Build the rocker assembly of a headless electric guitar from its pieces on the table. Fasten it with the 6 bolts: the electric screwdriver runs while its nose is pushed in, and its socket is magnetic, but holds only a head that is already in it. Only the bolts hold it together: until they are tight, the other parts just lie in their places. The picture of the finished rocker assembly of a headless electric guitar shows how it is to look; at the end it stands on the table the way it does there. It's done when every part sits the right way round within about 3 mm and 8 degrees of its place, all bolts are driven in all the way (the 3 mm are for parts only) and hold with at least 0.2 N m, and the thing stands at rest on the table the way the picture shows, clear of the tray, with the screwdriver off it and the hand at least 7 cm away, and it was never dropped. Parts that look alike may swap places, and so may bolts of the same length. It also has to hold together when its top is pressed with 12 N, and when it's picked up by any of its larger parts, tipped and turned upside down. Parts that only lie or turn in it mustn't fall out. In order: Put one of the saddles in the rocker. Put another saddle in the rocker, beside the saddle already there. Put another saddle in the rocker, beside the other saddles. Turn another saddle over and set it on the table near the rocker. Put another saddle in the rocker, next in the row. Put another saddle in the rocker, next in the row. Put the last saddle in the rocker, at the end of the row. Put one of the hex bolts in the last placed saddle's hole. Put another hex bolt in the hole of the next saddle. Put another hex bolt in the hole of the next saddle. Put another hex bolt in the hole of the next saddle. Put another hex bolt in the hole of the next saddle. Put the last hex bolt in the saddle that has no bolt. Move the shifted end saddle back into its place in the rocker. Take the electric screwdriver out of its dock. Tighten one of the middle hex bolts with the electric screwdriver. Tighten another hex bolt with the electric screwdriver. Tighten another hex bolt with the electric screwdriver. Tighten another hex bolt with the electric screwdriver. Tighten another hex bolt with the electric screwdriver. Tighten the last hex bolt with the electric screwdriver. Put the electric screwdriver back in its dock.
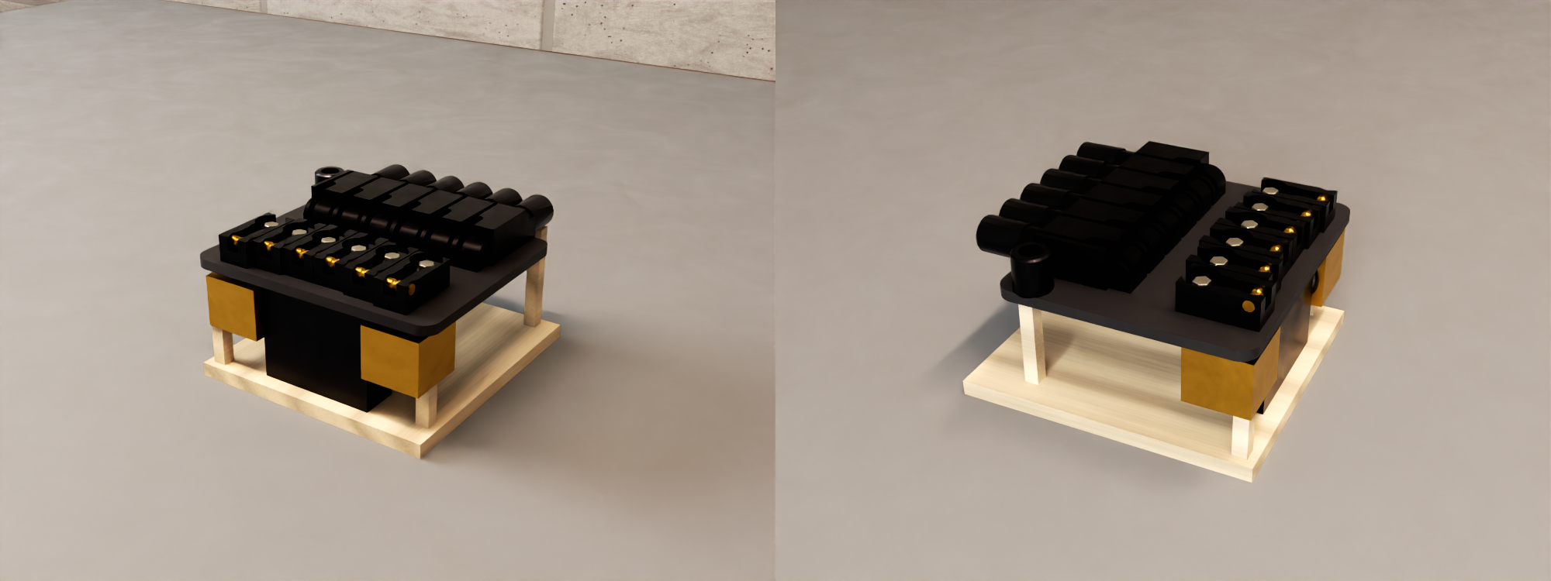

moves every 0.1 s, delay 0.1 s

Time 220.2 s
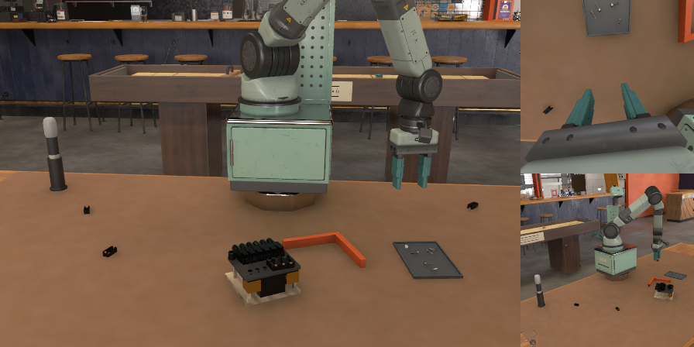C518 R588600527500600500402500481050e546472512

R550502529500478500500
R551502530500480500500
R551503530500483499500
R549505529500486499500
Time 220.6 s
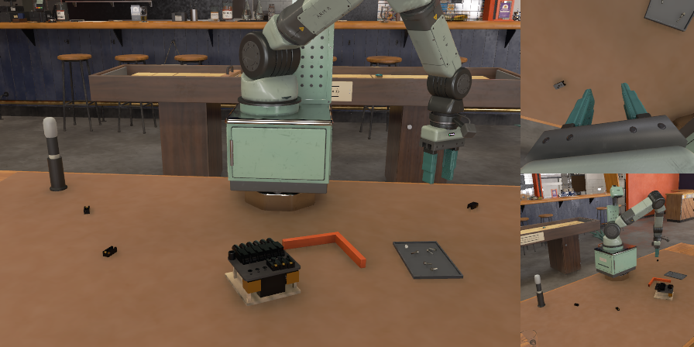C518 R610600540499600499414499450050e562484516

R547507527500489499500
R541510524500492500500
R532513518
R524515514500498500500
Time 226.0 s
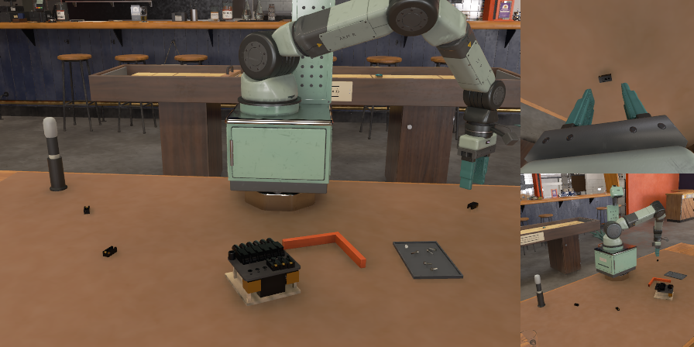C518 R634610554500600500423500437050e578499524

R503505498
R505512496
R506517494
R506520494
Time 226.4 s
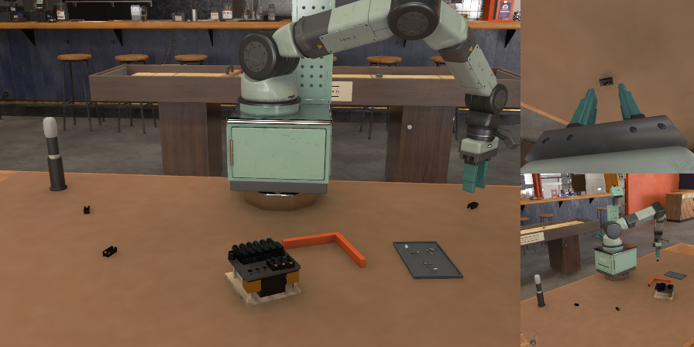C518 R636614553500600500423500437040e579503524

R505520495
R503517498
R502514499
R501510500
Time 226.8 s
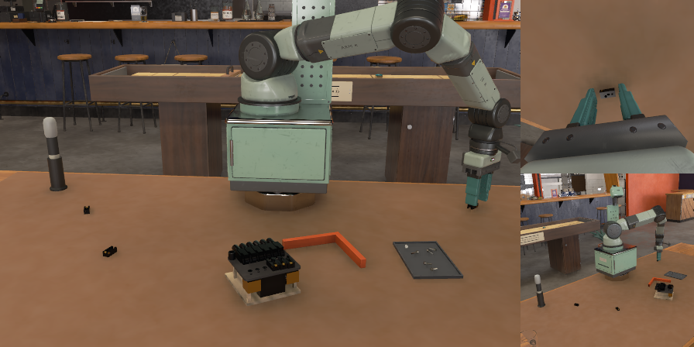C518 R637620552500600500423500437040e581508524

R500508499
hold
R500501500
R500500500500500500478
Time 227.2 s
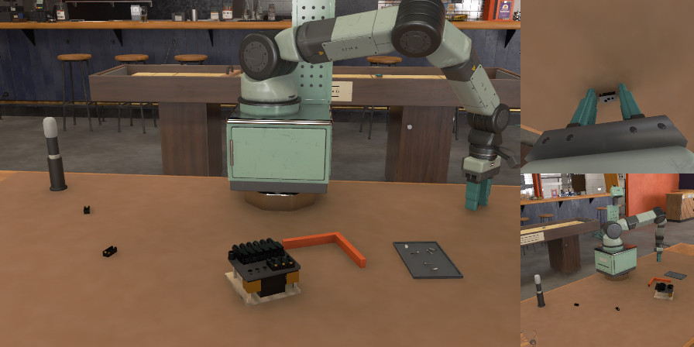C518 R637623551500600500422500437040e582510525

hold
hold
hold
hold
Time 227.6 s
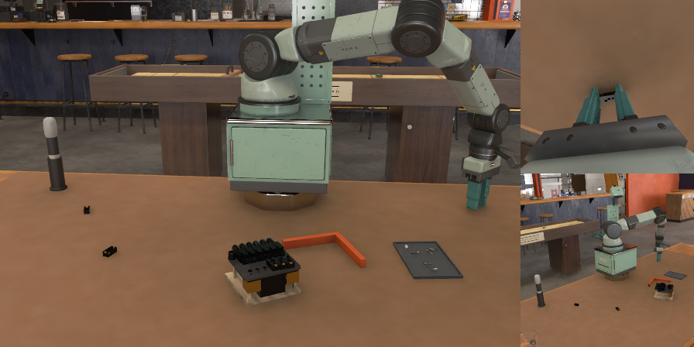C518 R637623551500600500423500437028e582510525

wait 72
R500496500
R500491500
R499484498500501500500
R495479494
R488478486499503499500
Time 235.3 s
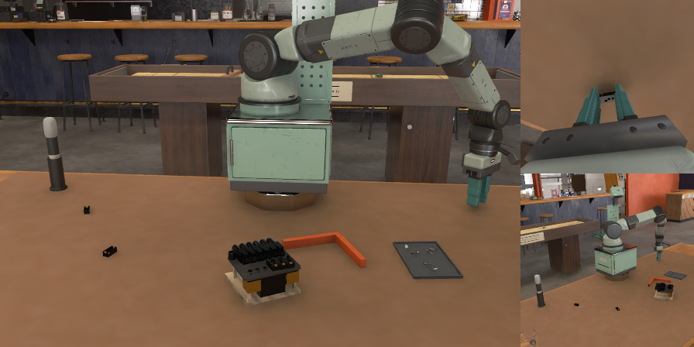C518 R637620551500600500422500437028e581508524

R479480475498505499500
R471485465496510498500
R465490460494514497500e475469488
R462493458492520495500
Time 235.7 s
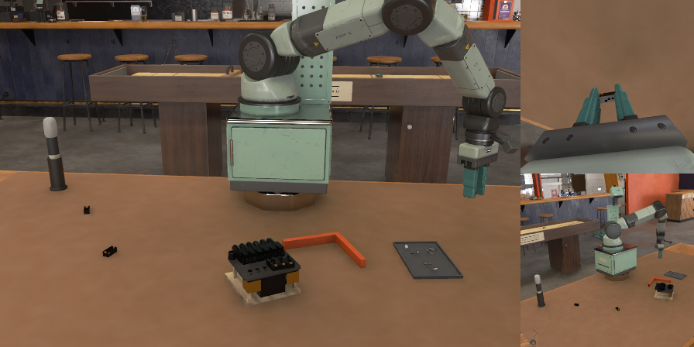C518 R629612542502600497418500443028e574497520

R461496458490524495500
R462497459487527496500
R462498460486529498500
R461498459485532499500
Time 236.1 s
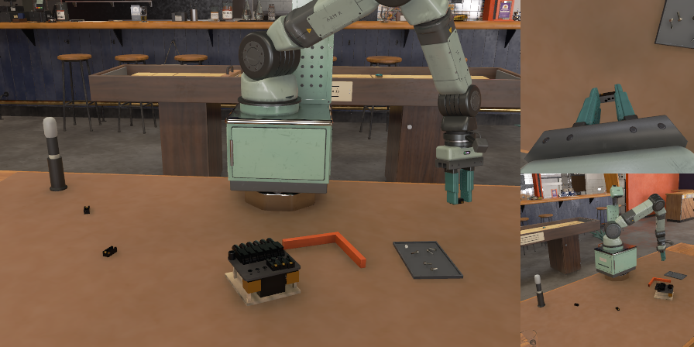C518 R614610525506598482404500472028e567484521

R459498458484533500500
R459498459484532502500
R459498459484532504500e504506499
R461499461484533505500
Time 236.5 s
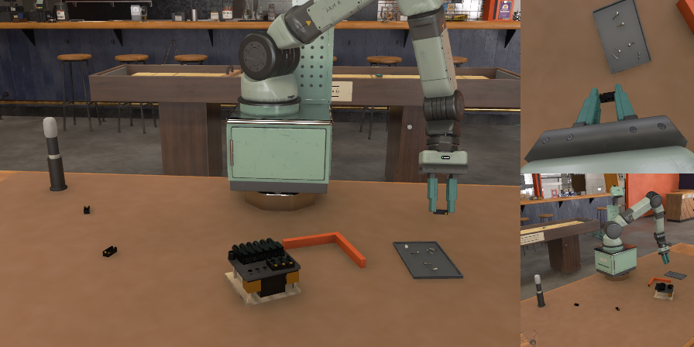C518 R597609507493592461401500517028e568481526

R460500460484534507500
R462500461486532509500
R463499461488533510500
R465499463489532511500
